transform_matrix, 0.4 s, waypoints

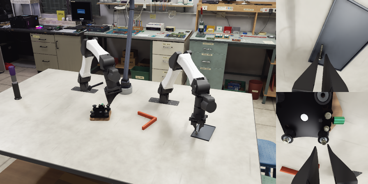R 319 23 75, -7 20 -98, -86 -50 -5, 24. L 373 561 26, 16 -1 -99, -3 100 -1, 13. Camera 1578 656 777, -86 -30 -41, -33 94 -1
right matrix: 0.502 -0.862 -0.067 0.319 -0.839 -0.505 0.202 0.023 -0.208 -0.045 -0.977 0.075; gripper: 0.024
left matrix: -0.987 -0.026 0.158 0.373 -0.028 1.000 -0.007 0.561 -0.158 -0.012 -0.987 0.026; gripper: 0.013

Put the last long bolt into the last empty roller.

right matrix: 0.502 -0.862 -0.067 0.319 -0.839 -0.504 0.203 0.023 -0.209 -0.046 -0.977 0.075
left matrix: -0.990 -0.027 0.138 0.372 -0.030 0.999 -0.023 0.559 -0.137 -0.027 -0.990 0.016
